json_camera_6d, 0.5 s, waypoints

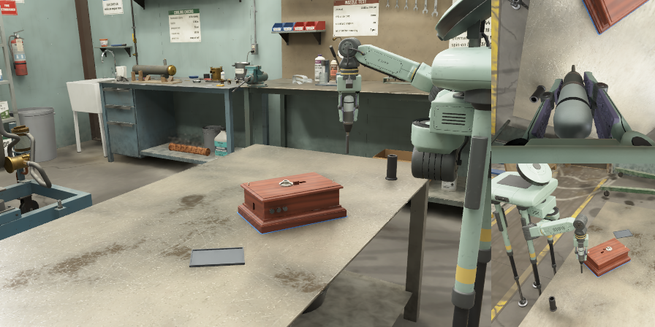R 378 -175 1729, 4 96 28, -98 -2 20, 35. Base. Camera 1359, -3 -96 -27
{"arm": {"position": [0.378, -0.175, 1.729], "rotation": [-0.203, 0.278, -0.939, -0.979, -0.021, 0.205], "gripper": 0.035}, "base": [0.000, 0.000, 0.000]}

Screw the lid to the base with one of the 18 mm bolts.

{"arm": {"position": [0.213, -0.148, 1.633], "rotation": [0.174, 0.260, -0.950, -0.984, 0.080, -0.158], "gripper": 0.026}, "base": [0.000, 0.000, 0.000]}
